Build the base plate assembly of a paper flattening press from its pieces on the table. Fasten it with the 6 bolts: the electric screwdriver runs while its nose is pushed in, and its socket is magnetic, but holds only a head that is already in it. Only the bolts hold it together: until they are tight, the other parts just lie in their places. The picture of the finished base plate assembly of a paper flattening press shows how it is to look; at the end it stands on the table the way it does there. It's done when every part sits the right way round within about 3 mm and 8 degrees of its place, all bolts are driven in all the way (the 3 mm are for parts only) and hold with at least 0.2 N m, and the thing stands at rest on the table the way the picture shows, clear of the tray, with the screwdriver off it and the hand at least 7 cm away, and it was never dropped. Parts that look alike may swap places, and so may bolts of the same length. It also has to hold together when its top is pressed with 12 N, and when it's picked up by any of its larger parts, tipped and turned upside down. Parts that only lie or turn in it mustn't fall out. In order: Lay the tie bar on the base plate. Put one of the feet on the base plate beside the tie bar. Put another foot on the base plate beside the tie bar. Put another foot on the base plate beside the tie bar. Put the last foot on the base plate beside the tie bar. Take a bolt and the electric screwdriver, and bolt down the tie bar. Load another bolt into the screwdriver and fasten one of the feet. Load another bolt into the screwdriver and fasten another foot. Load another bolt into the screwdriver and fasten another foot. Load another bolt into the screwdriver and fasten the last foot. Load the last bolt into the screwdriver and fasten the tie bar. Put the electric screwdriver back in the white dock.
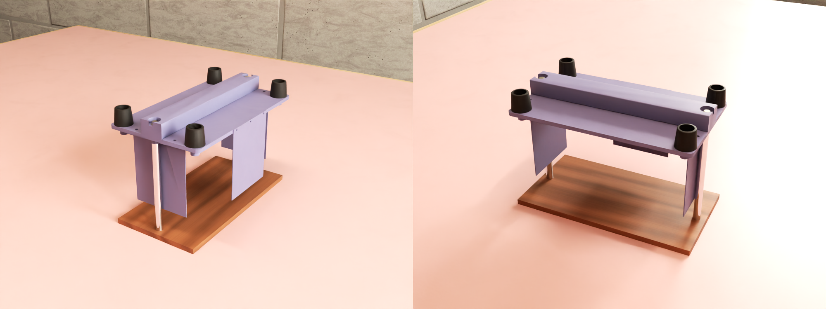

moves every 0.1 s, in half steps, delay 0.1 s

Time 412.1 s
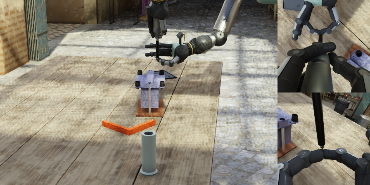C517 R515611720411520460455463581000t500491628i523577646m500505630r477578645e613538783 L515580704503591541542536417024t500514643i523509639m500473645r477499646e510507601

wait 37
R503496497
R501494496
R498496496
R499496499
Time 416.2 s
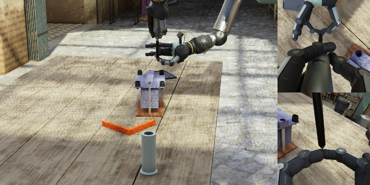C517 R514611720411520460455463581000t500491628i523577646m500505630r477578645e612538783 L515580704503591541542536417024t500514643i523509639m500473645r477499646e510507601

R499496499500498500500
hold
R500496497500498500500
R501498496
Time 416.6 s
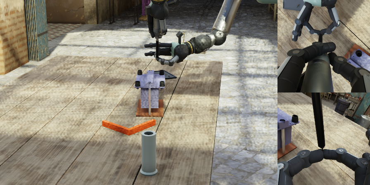C517 R514611720411521459454463581000t500491628i523577646m500505630r477578645e612537783 L515580704502591541542536417024t500514643i523509639m500473645r477499646e510507601

R503498494
R504498496
R504498496501498499500 L503496497
R504498498
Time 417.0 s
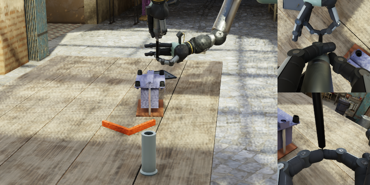C517 R514611719412521458453463580000t500491628i523577646m500505630r477578645e612537783 L515580704502591541542536417024t500514643i523509639m500473645r477499646e510507601

hold
R503498500
hold
R501496499500498500500 Li500501499
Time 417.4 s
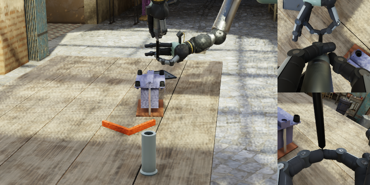C517 R515611720412521458453463580000t500491628i523577646m500505630r477578645e613536784 L515580704503591541542536417024t500514643i523509639m500473645r477499646e510507601

R500496497
R500496497500498500500
hold
R501498496
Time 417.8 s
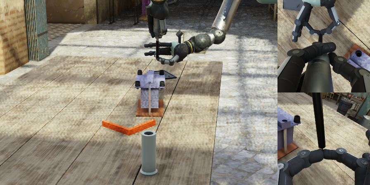C517 R514610720413521456451464580000t500491628i523577646m500505630r477578645e612536784 L515580704503591541542536417024t500514643i523509638m500473645r477499646e510507601

R501496496
R501496496
R501496496
hold
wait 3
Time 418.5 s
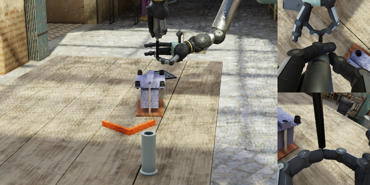C517 R514610719413521456451464580000t500491628i523577646m500505630r477578645e612536784 L515580703502591541542536417024t500514643i523509639m500473645r477499646e510507601

Li500500501
hold
hold
Li500501499
Lt500474486
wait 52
Lt500474485
hold
hold
hold
Lr500500501
hold
Li500500501
Lr500501499
hold
Li500501499
hold
Lr500499500
hold
hold
Lr500500501
hold
hold
Lr500501500
Lr500501499
hold
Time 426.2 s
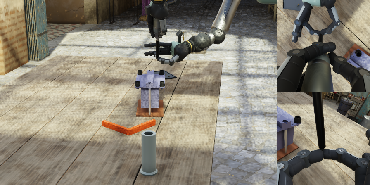C517 R514610719413521456451464580000t500491628i523577646m500505630r477578645e612536784 L515580704502591541542536417024t500514643i523509639m500473645r477499646e510507601

hold
hold
hold
hold
hold
hold
hold
hold
hold
hold
hold
hold
Lr500499500
hold
hold
Lr500500501
hold
hold
Lr500501500
Lr500501499
hold
hold
hold
hold
hold
hold
Lt500474486r500500501
hold
Lr500501500
hold
hold
hold
hold
hold
hold
hold
hold
hold
hold
hold
hold
hold
hold
hold
hold
Lr500501499
hold
hold
hold
hold
hold
hold
hold
hold
hold
hold
hold
hold
hold
hold
hold
hold
hold
Lr500501500
Lr500500499
Lr500501500
hold
Lr500500501
hold
Lr500501500
Lr500501499
hold
hold
hold
hold
hold
hold
hold
hold
hold
hold
hold
hold
hold
Li500501499
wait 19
Rt500505497 Li500500501
hold
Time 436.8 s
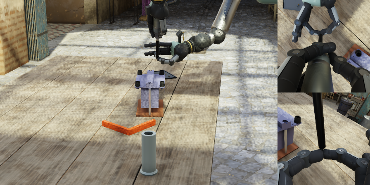C517 R514610719413521456451464580000t500491628i523577646m500505630r477578645e612536784 L515580704502591541542536417024t500514644i523509639m500473645r477499646e510507601

hold
Li500501499
hold
hold
hold
hold
hold
hold
Lr500499500
hold
hold
Lr500501500
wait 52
Lr500499500
hold
hold
Lr500501500
hold
hold
Lr500500501
hold
Lr500500499
Lr500501499
hold
Lr500500501
hold
hold
Lr500501499
hold
hold
hold
hold
Lr500499500
hold
hold
Lr500501500
hold
hold
hold
hold
Lt500474485
hold
hold
hold
hold
hold
hold
hold
hold
hold
hold
hold
hold
hold
hold
hold
hold
hold
hold
hold
hold
hold
hold
hold
hold
hold
hold
hold
Rt500503498m500496498
Rt500501500m500499500
Rt500499500m500501500
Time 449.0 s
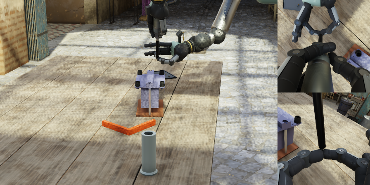C517 R514610719413521456451464580000t500491629i523577646m500505631r477578645e612536784 L515580704502591541542536417024t500514644i523509639m500473645r477499646e510507601

hold
Rt500498500m500502500
Rt500498500
Rt500495500m500505500
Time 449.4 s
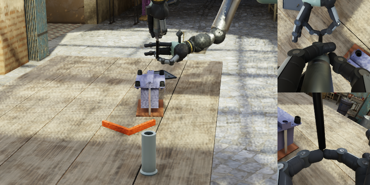C517 R514610719413521456451464580000t500490629i523577646m500506631r477578645e612536784 L515580704502591541542536417024t500514644i523509639m500473645r477499646e510507601

Rt500494500i500511494m500507500r500511494
Rt500496500i500514492r500514492
Ri500514492m500504500r500514492
Rt500499500i500513491r500512492
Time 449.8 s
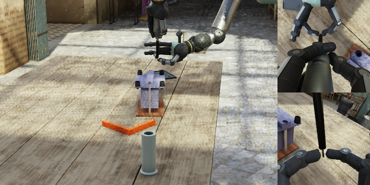C517 R514610719413521456451464580010t500485629i523588640m500513631r477588639e612536784 L515580704503591541542536417024t500514644i523509639m500473645r477499646e510507601

Ri500511492r500510493
Ri500509493r500509493
hold
Ri500503497
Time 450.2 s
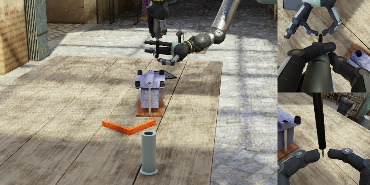C517 R514610719413521456451464580011t500485629i523600631m500514631r477601631e612536784 L515580704503591541542536417024t500514644i523509639m500473645r477499646e510507601

hold
R504498498 L501494496
R509498503 L500490494
R516500509501500499500 L500486492499506504500
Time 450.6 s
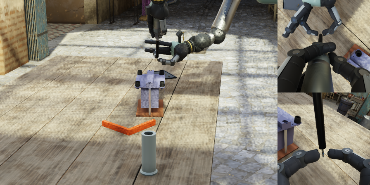C517 R515610719413521456451464580011t500485629i523602629m500514631r477602629e613536784 L515580703503591541542536417024t500514644i523509639m500473645r477499646e509507601

R523500516 L498482485495518509500
R528502529504500493500 L494482480491534513500e497462509
R526506551509500484500e516454521 L489484479488550519500
R521512569512500476500 L488486478485560522500
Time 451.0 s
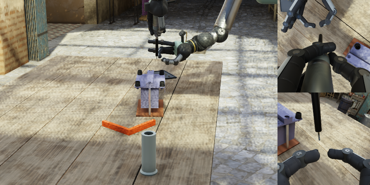C517 R520611725414526457450464579011t500485629i523602629m500514631r477602629e617530787 L514578700503593536523534409024t500514644i523509639m500473645r477499646e509499602

R514518582516500468500 L488488478484566523500
R512530584521500462500 L491498475480570522500
R508524592524500459500 L484490477481576521500
R508522595524500457500 L484490477481578518500
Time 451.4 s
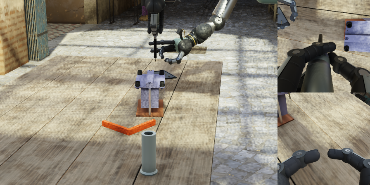C517 R523617743423552462442467574011t500485629i523602629m500514631r477602629e620517791 L511576696502598522470521407024t500514644i523509639m500473645r477499646e510489608

R507522599525500455500 L485492475481576515500e519440542
R504522596524500457500 L486492476481572512500
R503522590524500457500 L485490478482572508500e521452542
R503524585524500457500 L488494481483566506500
